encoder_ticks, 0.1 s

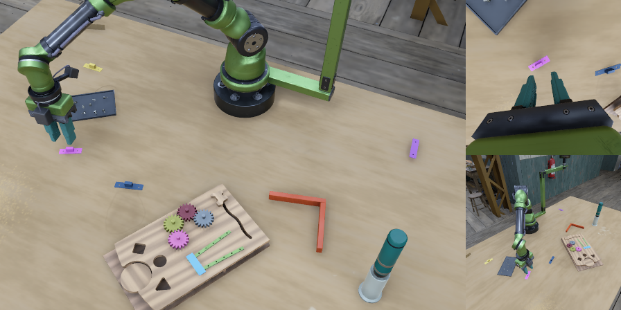R joints 39 39 -4 84 -10 67 -73, 379 -314 73, 5 6 -100, -15 99 5, 32. Camera 936 397 993, -57 -26 -78, -42 91 0
2490,2496,2002,3006,1932,2810,1216,32

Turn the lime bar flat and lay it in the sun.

2483,2510,2018,3010,1889,2781,1136,32
